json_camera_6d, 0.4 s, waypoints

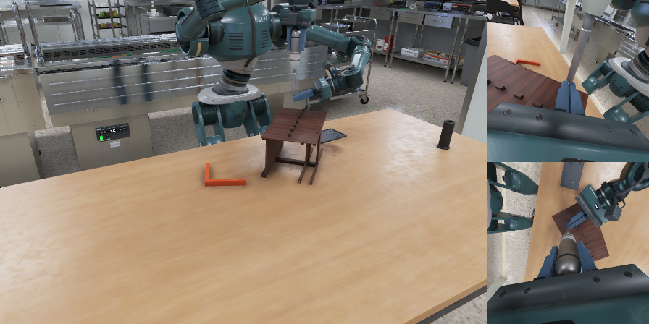R 180 -395 1283, 1 89 46, 86 23 -46, 34. L 193 -235 1364, -94 29 20, 5 -45 89, 2. Base. Camera 621, 0 -89 -45
{"right": {"position": [0.180, -0.395, 1.283], "rotation": [0.512, -0.396, 0.762, 0.859, 0.231, -0.457], "gripper": 0.034}, "left": {"position": [0.193, -0.235, 1.364], "rotation": [-0.351, -0.844, -0.406, 0.046, -0.449, 0.892], "gripper": 0.002}, "base": [0.000, 0.000, 0.000]}

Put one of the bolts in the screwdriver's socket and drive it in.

{"right": {"position": [0.180, -0.396, 1.283], "rotation": [0.515, -0.390, 0.763, 0.857, 0.230, -0.460], "gripper": 0.000}, "left": {"position": [0.193, -0.235, 1.363], "rotation": [-0.349, -0.845, -0.405, 0.047, -0.448, 0.893], "gripper": 0.010}, "base": [0.000, 0.000, 0.000]}
